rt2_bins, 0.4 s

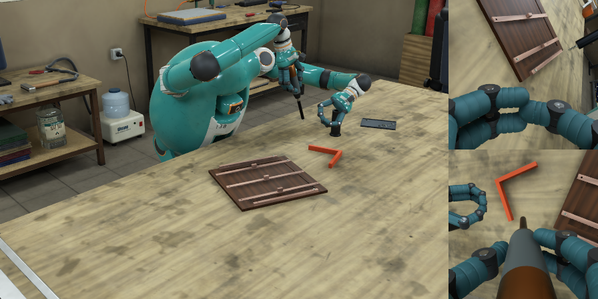R 451 22 293, 14 31 -94, 3 -95 -31, 20, tips 0 -20 145, 12 17 146, -12 18 146. L 478 161 127, -14 -86 -50, -66 -29 69, 0, tips 0 5 129, 12 -4 130, -12 -4 130. Base. Camera 1508 -1330 813, -66 63 -41, 69 72 -1

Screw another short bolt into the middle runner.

0 150 114 113 111 131 128 244 128 128 128 128 128 128 128 128 128 148 198 122 174 129 127 255 128 128 128 128 128 128 128 128 128 128 128 128
